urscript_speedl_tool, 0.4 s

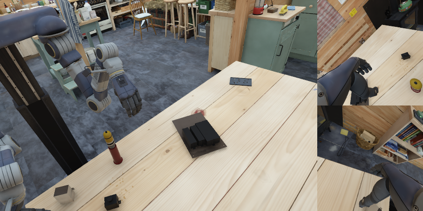R -522 685 263, 31 94 13, -84 33 -43, 90, tips 15 -6 124, 21 99 126, 4 99 126, -13 100 122, -27 99 105. L -185 480 593, 0 100 0, -53 0 85, 54, tips 15 -12 124, 21 -81 125, 4 -81 126, -13 -82 122, -27 -84 109. Base. Camera 1562, -7 62 78, 99 12 0

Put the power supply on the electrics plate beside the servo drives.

speedl(in_tool([-0.028, -0.018, 0.009, -0.01, -0.14, -0.73]), a=5) # right
rq_move(60) # right
set_thumb([0.003, 0.035, 0.004]) # right
set_index([0.000, -0.016, 0.003]) # right
set_middle([0.000, -0.009, 0.000]) # right
set_ring([0.000, 0.000, 0.000]) # right
set_little([0.000, 0.000, 0.000]) # right
speedl(in_tool([0.000, 0.000, 0.000, 0.00, 0.00, 0.00]), a=5) # left
rq_move(112) # left
set_thumb([0.000, 0.000, 0.000]) # left
set_index([0.000, 0.000, 0.000]) # left
set_middle([0.000, 0.000, 0.000]) # left
set_ring([0.000, 0.000, 0.000]) # left
set_little([0.000, 0.000, 0.000]) # left
set_base([0.000, 0.000, 0.000])
